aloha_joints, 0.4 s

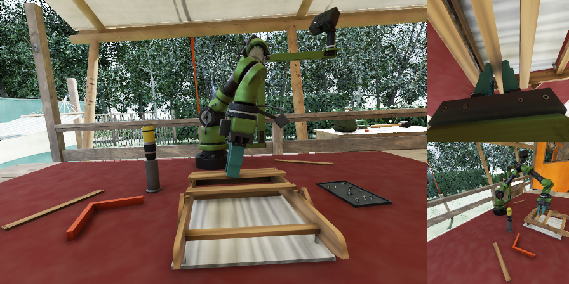R joints -58 40 -59 101 7 69 58, 413 61 102, 1 -21 -98, 100 5 -1, 21. Camera 864 39 243, -99 -4 -16, -4 100 -5
[-1.005, 0.706, -1.038, 1.769, 0.124, 1.204, 1.020, 0.22]

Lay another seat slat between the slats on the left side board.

[-0.974, 0.693, -0.981, 1.776, 0.107, 1.165, 1.062, 0.00]
